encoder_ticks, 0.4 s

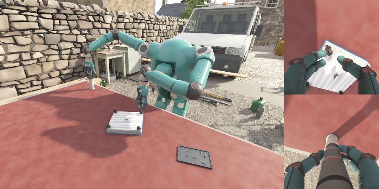R joints 42 114 -61 81 121 -61 48, 323 -672 885, 0 -1 -100, 34 -94 1, 28, tips 0 -23 145, 12 22 147, -12 23 146. L joints 77 28 -60 110 -121 104 149, 408 1 842, 15 1 -99, 48 87 8, 24, tips 0 21 145, 12 -20 147, -12 -20 146. Torso joints 446. Base. Camera 1048 486 1312, -72 -55 -43, -61 79 2
2522,3341,1355,2967,3429,1349,2594,28,0,-23,145,12,22,147,-12,23,146,2929,2370,1364,3298,677,3229,3742,24,0,21,145,12,-20,147,-12,-20,146,446,0,0,2048

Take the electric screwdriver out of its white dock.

2525,3354,1360,2969,3435,1336,2591,11,0,1,136,12,3,140,-12,4,140,2929,2371,1365,3300,677,3229,3743,24,0,21,145,12,-20,147,-12,-20,146,446,0,0,2048
